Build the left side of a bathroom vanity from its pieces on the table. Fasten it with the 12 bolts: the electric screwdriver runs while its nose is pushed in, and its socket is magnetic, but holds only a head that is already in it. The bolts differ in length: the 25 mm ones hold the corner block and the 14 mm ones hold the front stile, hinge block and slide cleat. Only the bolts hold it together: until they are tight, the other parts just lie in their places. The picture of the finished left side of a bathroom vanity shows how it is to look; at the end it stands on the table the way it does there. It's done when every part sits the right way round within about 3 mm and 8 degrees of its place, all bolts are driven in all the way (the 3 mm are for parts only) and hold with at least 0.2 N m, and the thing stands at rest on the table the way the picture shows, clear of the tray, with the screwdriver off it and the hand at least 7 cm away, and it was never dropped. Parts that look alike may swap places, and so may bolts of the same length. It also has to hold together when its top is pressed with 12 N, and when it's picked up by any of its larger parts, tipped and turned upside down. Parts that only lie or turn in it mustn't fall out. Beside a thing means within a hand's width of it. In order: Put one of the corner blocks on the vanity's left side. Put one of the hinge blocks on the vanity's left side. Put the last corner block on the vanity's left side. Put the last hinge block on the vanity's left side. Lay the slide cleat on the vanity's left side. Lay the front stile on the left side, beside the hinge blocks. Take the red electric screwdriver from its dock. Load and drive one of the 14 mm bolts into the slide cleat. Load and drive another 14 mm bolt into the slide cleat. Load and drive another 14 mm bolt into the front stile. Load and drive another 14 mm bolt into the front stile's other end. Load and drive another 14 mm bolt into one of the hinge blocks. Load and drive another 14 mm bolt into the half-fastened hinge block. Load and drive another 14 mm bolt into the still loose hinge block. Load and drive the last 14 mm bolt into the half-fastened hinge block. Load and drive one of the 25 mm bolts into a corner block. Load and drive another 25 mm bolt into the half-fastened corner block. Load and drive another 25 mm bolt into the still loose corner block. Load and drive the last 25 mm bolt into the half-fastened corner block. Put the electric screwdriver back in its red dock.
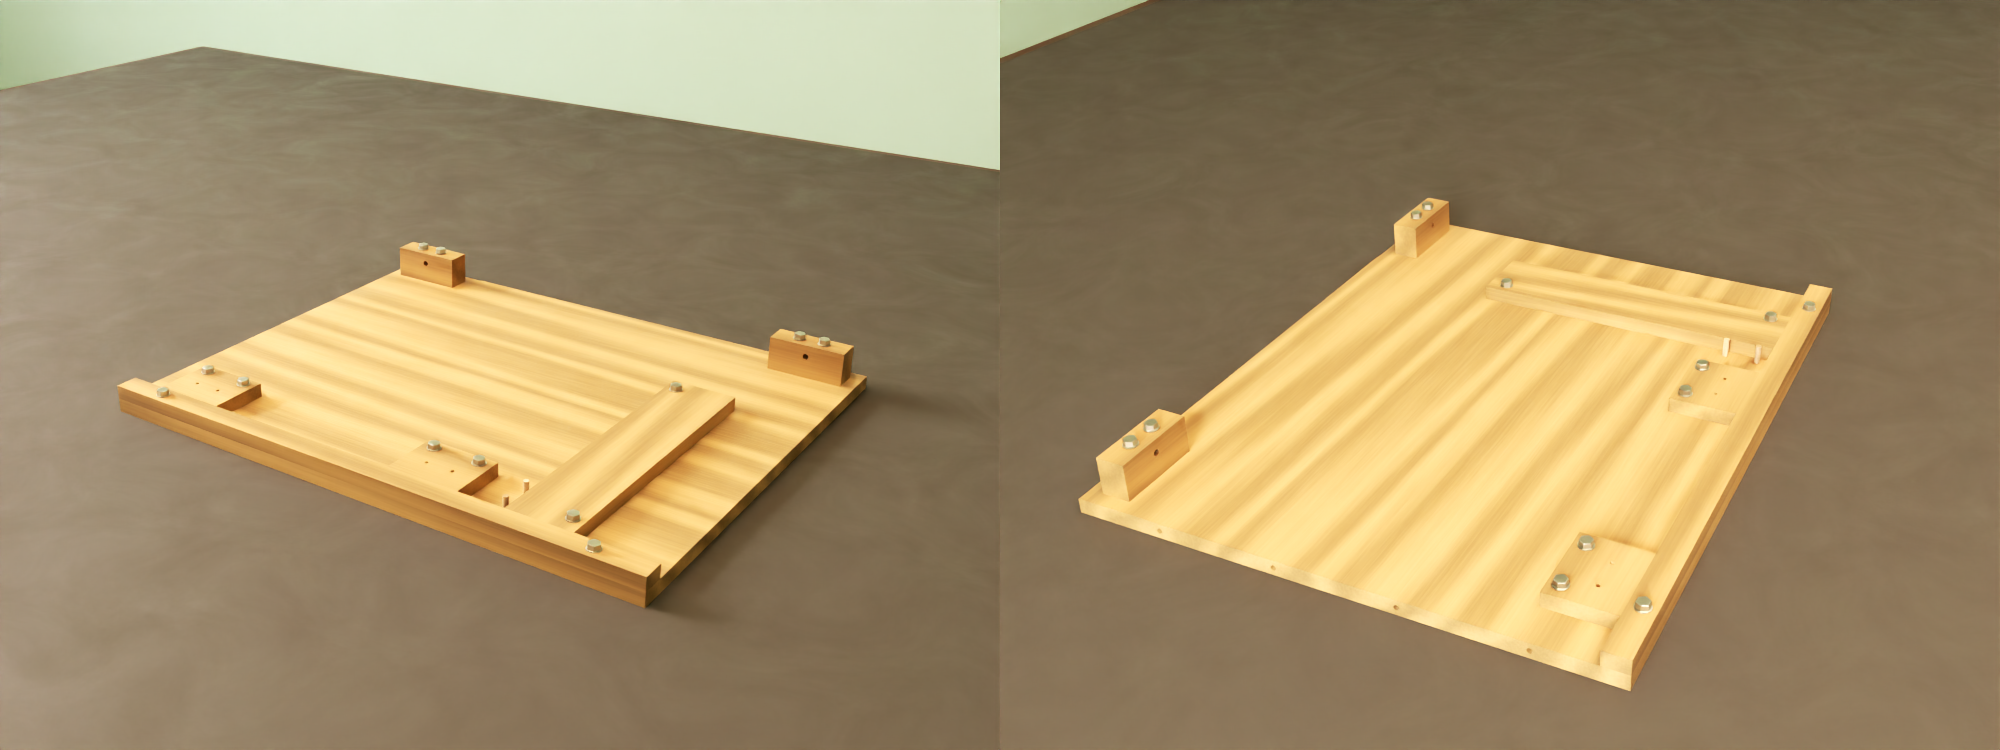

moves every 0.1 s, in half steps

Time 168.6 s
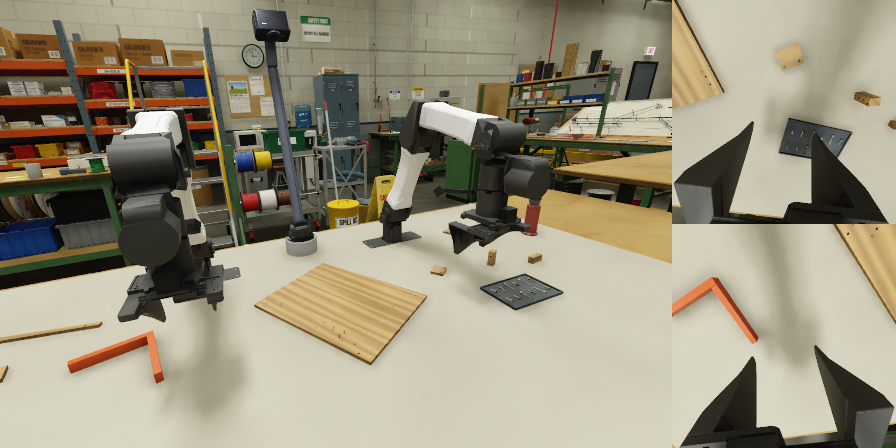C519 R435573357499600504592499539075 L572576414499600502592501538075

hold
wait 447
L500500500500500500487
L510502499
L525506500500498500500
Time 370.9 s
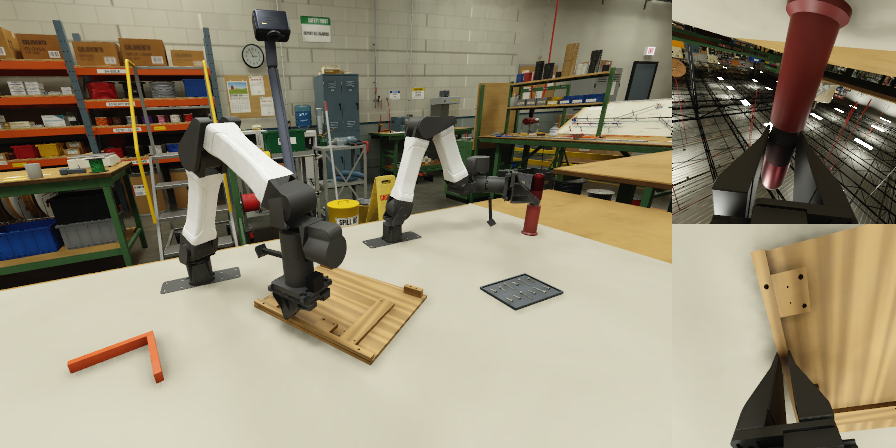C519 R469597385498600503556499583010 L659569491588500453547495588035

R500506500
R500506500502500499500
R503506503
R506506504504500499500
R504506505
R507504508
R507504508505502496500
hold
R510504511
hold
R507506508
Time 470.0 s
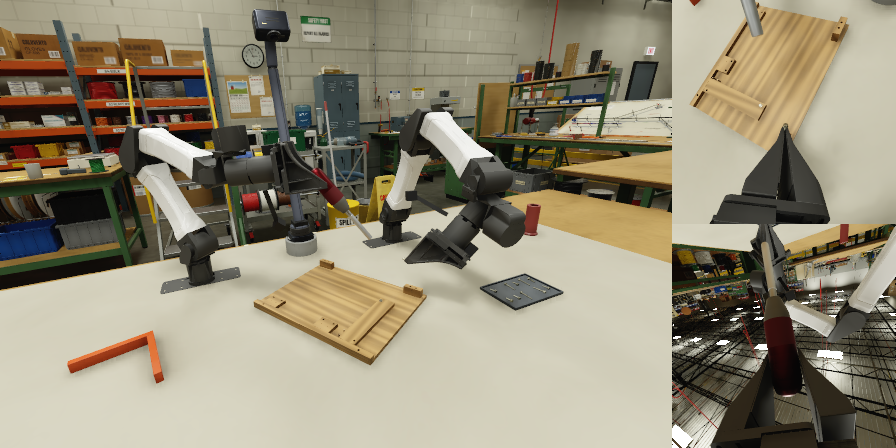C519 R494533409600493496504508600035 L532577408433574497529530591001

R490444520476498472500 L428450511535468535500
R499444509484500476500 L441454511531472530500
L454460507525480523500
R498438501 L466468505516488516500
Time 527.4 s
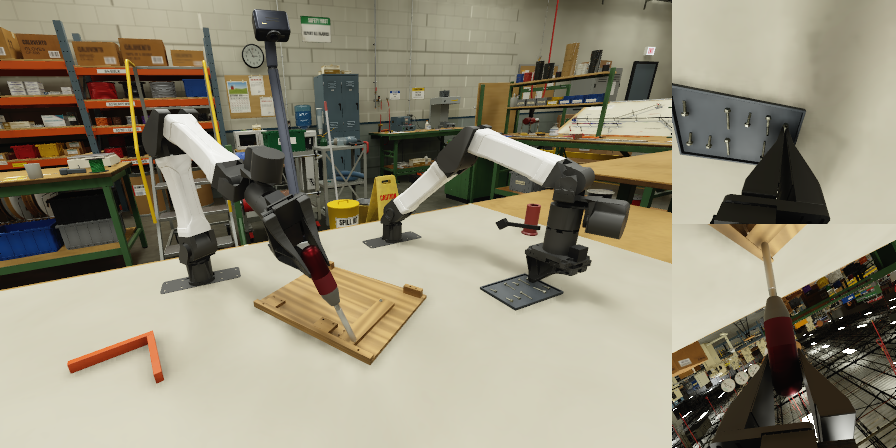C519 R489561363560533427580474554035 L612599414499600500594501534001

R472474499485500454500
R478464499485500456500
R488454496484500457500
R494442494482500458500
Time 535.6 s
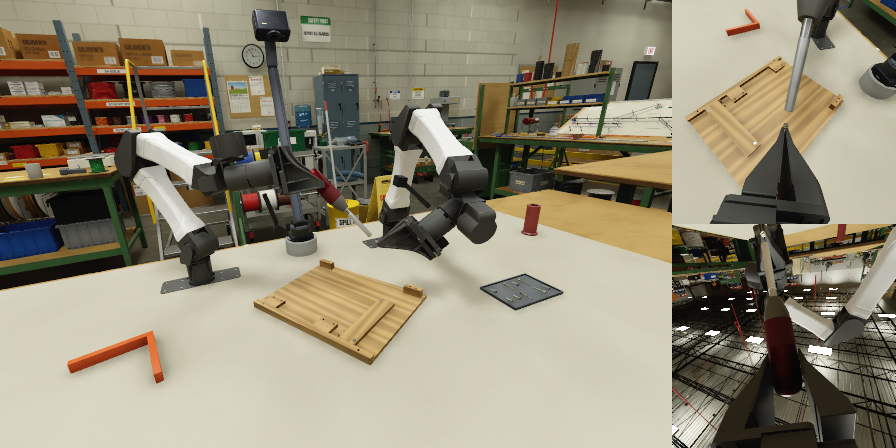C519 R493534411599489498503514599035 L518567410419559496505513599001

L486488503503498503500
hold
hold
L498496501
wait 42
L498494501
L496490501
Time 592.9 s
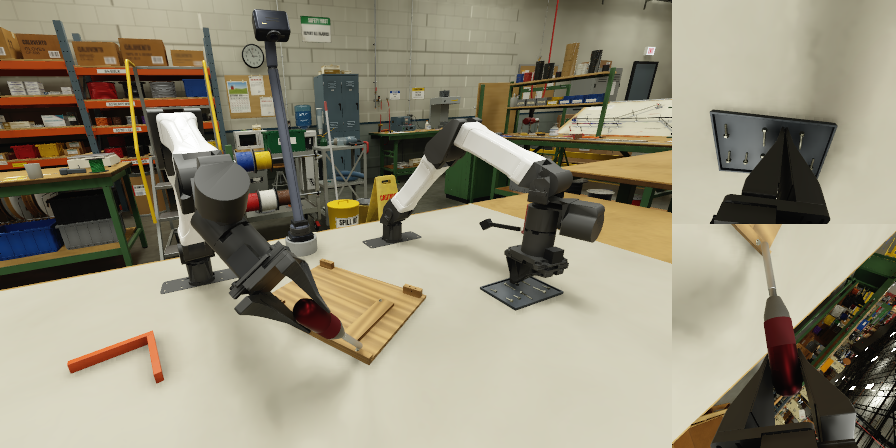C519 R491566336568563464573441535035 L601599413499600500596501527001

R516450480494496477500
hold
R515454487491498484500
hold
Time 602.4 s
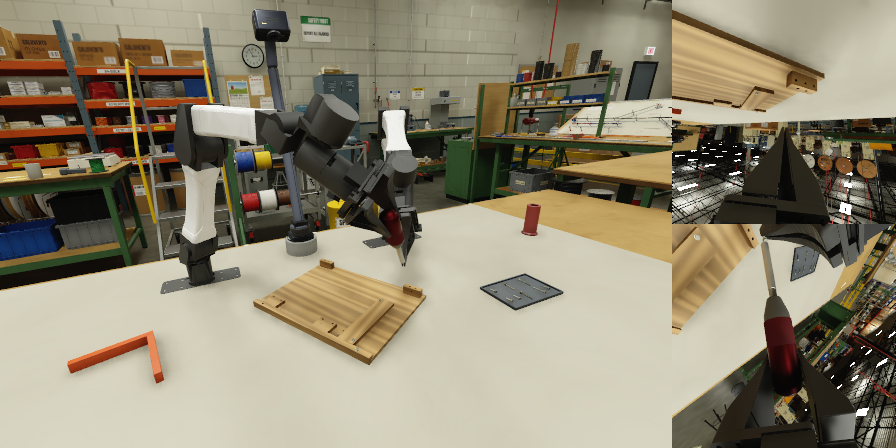C519 R523548376579560486556440556035 L532579404483560422594487470001

L498492494
R516448503494498483500 L497490491498500501500
R515454508497496486500 L495482485492500501500
R515460512500496487500 L495472478488500502500
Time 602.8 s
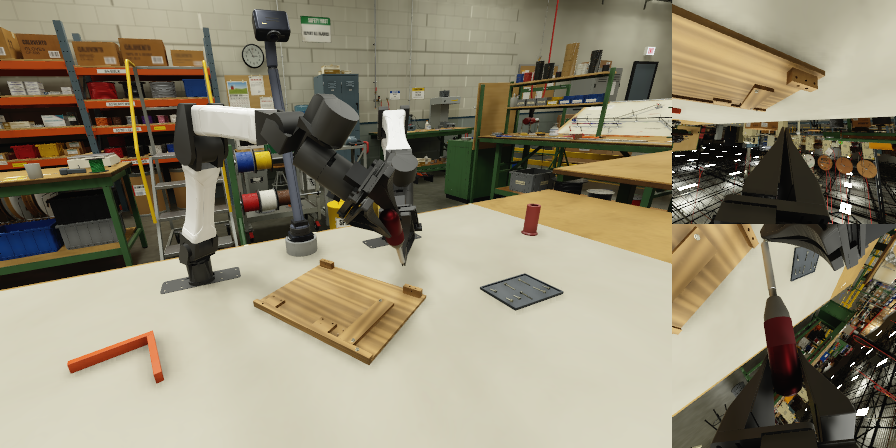C519 R523548376578560486556440557035 L532578403483560422594487470001

R515462518502494487500 L494468475486500503500
R516464524504492486500 L495466472
R518464528506490485500 L495468472
R517464532 L492466471490500501500
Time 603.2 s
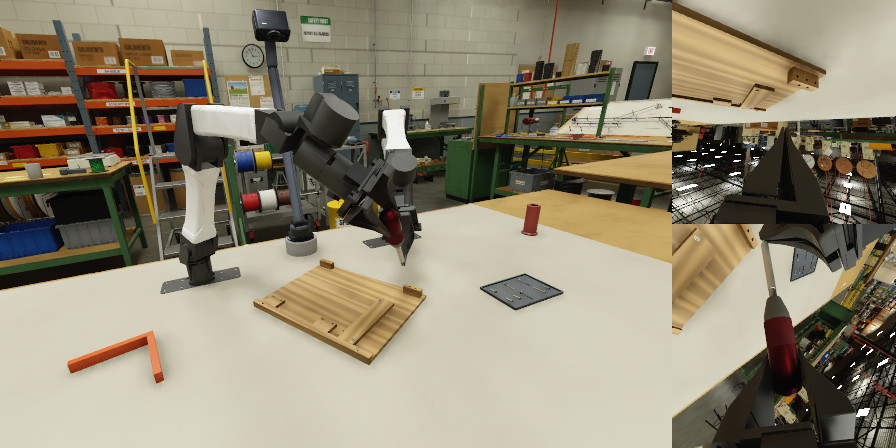C519 R523548377578561487556439556035 L532578403483561422594487470001

R516466537508490487500 L493460466491500499500
R514470542511486488500 L492456465492502501500
R513470544512484485500 L490452459491506503500
R511470547511480482500 L492450456487510504500
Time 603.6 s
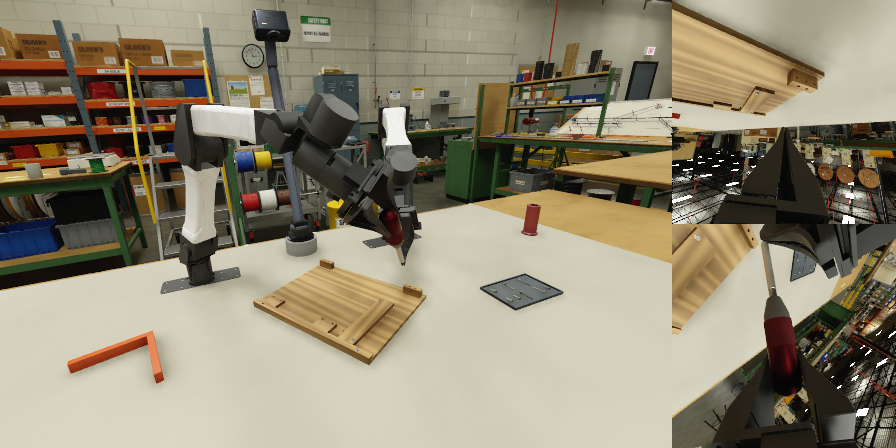C519 R523548376579560487556439557035 L532578403484566427594488469001

R514470548508474480500 L490452457484514509500
R516468547507470477500 L490454459481518513500
R516466547506468475500 L493454460482520515500
R513468546506468473500 L493456460484522516500
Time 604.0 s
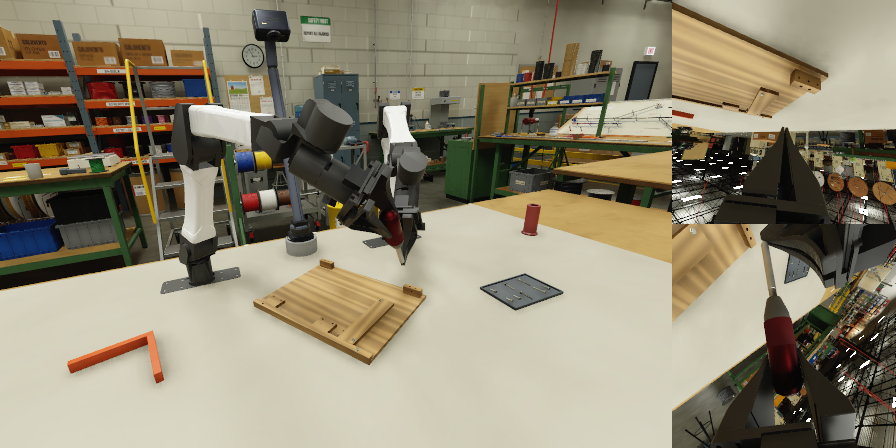C519 R523548376583555492548437562035 L532578402476568431592493462001

R513466544504468473500 L491458461484524516500
R511466545504468473500 L491460461484526516500
R510464543502468474500 L492460463484524516500
R510468543502466474500 L492462465484524516500
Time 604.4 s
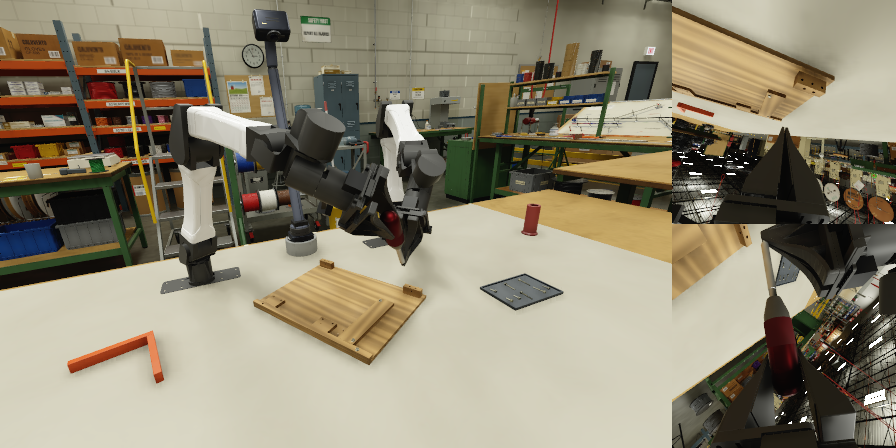C519 R524548376589545501532436569035 L532578403460568439586506450001

R511474540502466474500 L493464466484524516500
R511478539503468476500 L493466466486524515500
R510478537503470478500 L492468469486522515500
R508482535504474482500 L492470469487520513500
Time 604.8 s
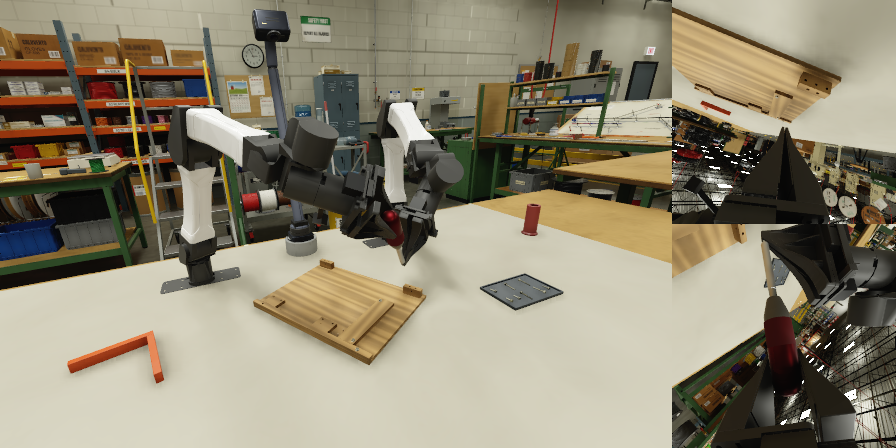C519 R524548377593536510517436575035 L532578403447566447579515440001

R505488534506478485500 L491468467491518505500
R504492532506482492500 L491468467493516498500
R503496528 L495466466494512494500
R504490520503488495500 L497472472496506493500
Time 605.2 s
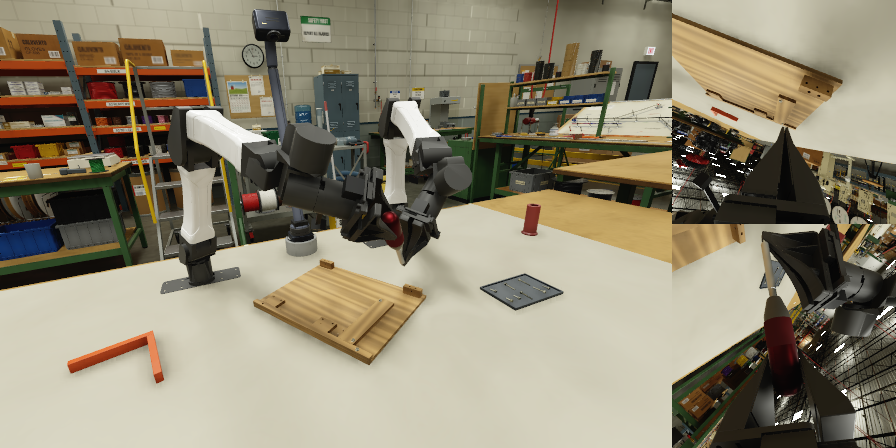C519 R524548377593533513512436576035 L532578403444570456574520436001

R505476509497492491500 L499484484496502495500
R504464501494494487500 L501496496499502498500
R508452493489496485500 L502504506506500498500
R510448492488496483500 L499508511508500497500
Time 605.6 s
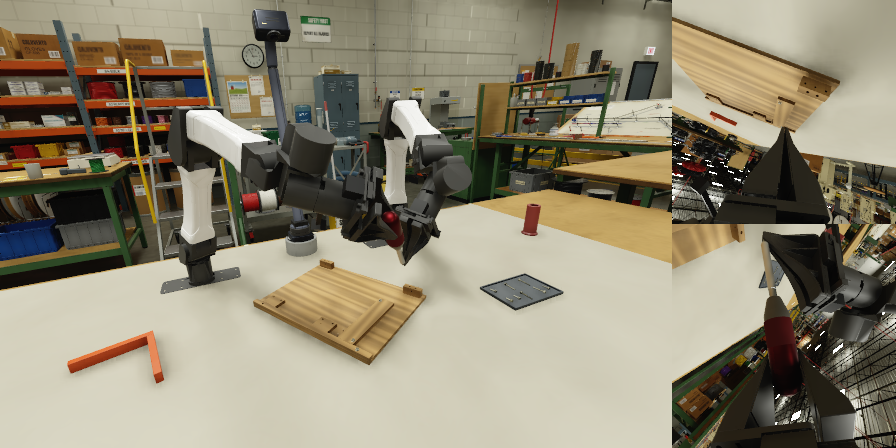C519 R524548376594533513511437577035 L532578403446573459575520437001

L502508512
L502508512
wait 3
L502508512506500500514
R509450495 L500506506504500499510
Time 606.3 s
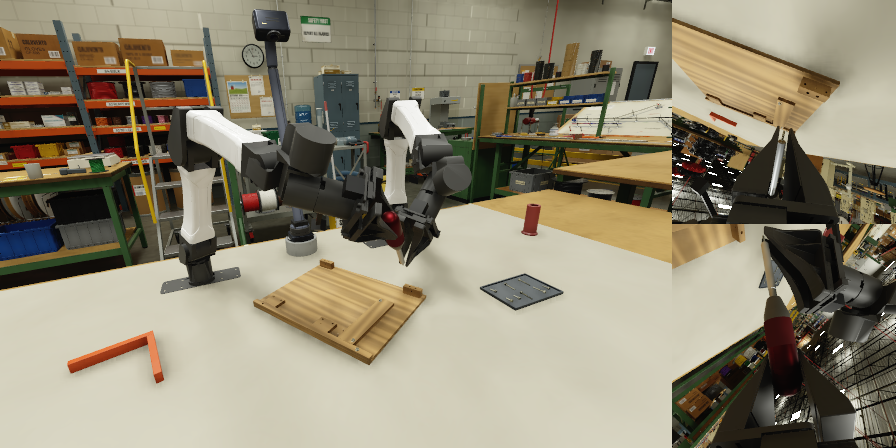C519 R524548376594533513511437577035 L532578403446573459575520437015

R508452499493496485500 L496500499500500500500
R506454498 L499500498
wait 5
R506454500
hold
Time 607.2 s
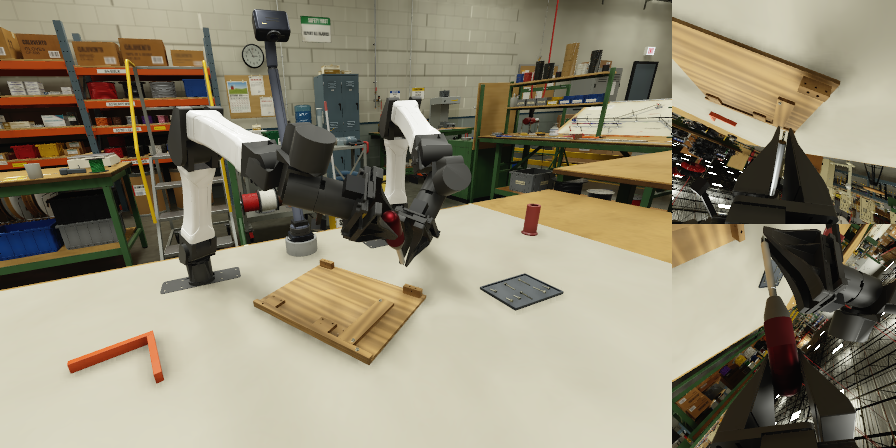C519 R524547376594532513511437577035 L532578403446573459575520437011

hold
hold
hold
hold
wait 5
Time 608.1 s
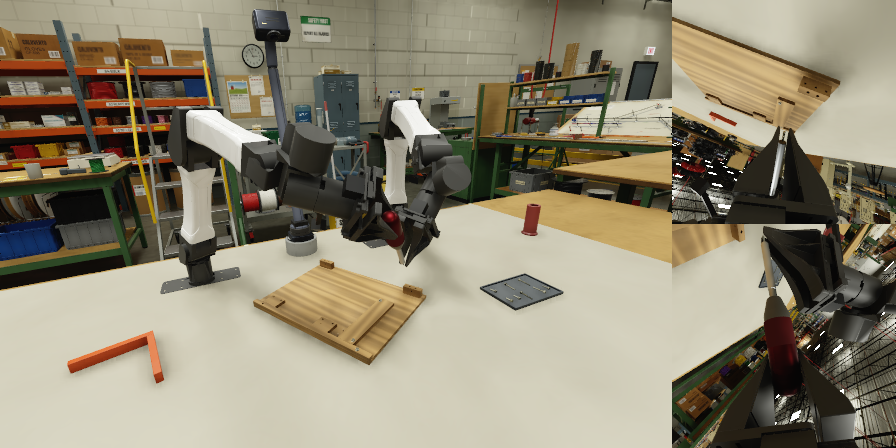C519 R524548376594533513511437577035 L532578403446573459575520437011

hold
hold
hold
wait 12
R506450498 L503496503
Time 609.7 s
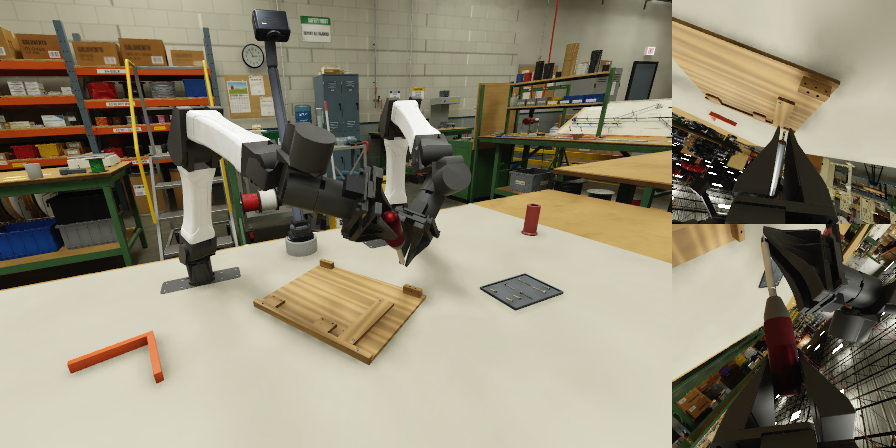C519 R524548376594533513511437577035 L532578403446573459575520437011

R504444499 L511490507
R503436501491498486500 L527488506503496497500
R500434506489500487500 L548490499509488495513
R487432513487510494500 L569496485516478491500
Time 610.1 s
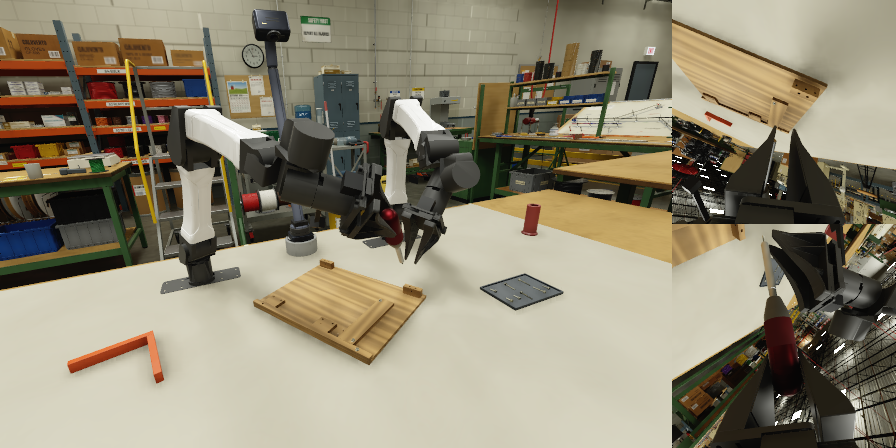C519 R524546376593533512512438577035 L537577404448575459577521440020

R471430527486520503500 L586508473525468487500
R450432546482530510500 L602518470534462482500
R432440556479538513500 L613526471538458481500
R415452554475540515500 L617534478540456480500
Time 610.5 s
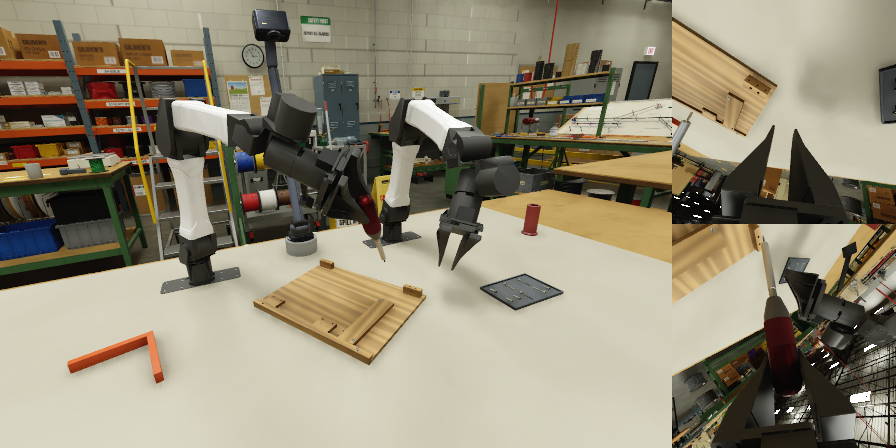C519 R512542384587548487539449577035 L557580398468589467592521467024

R405464542476540516500 L619540483540454480500
R397474532475540515500 L622544493542456480500
R394478525473538513500 L622546499540458480500
R395480520472534511500 L614544508538460481500
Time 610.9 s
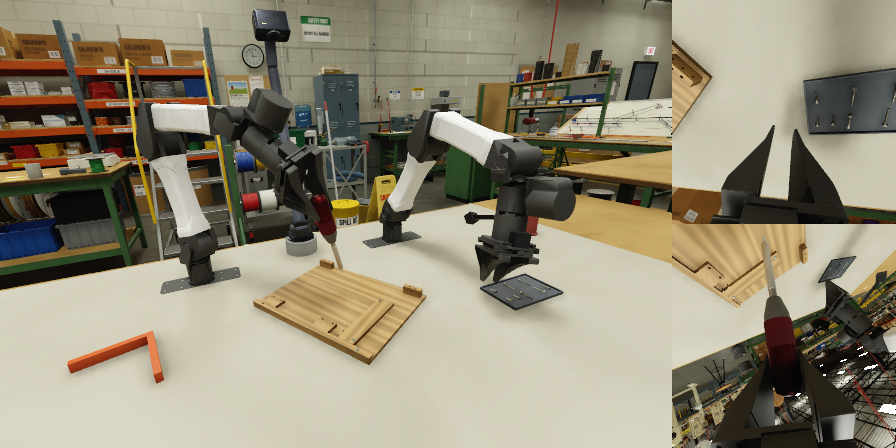C519 R489545391569560460566471570035 L580588396488598484599512499024

R398478515472532510500 L601540517534464482500
R400480510470530506500 L578530520527472485500
R401482508470528506500 L556522517520480489500
R406486504472526505500 L533514510513488494500
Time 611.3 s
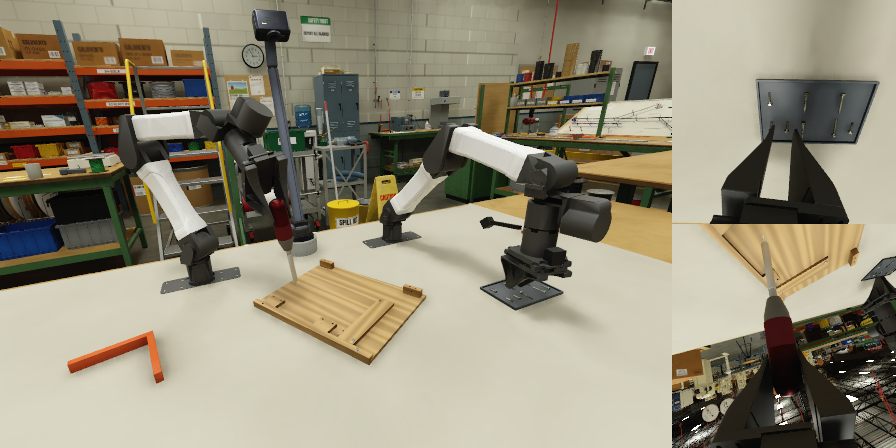C519 R470548394553562442579490561035 L593593399498600498599502516024

R417490498472524503500
R439492493477520499500
R461494492481516494500
R486490490486510490500
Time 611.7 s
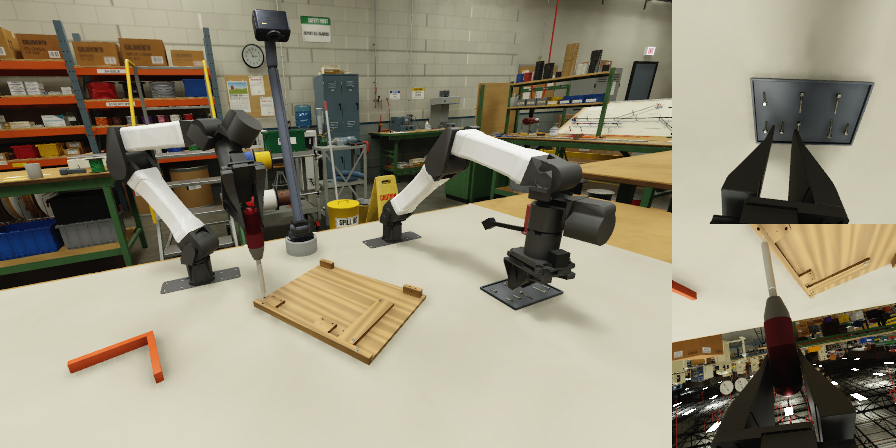C519 R454552394540558429586505552035 L595593399499600500598501518024

R501486491489506487500
R509480491
hold
R514472491
hold
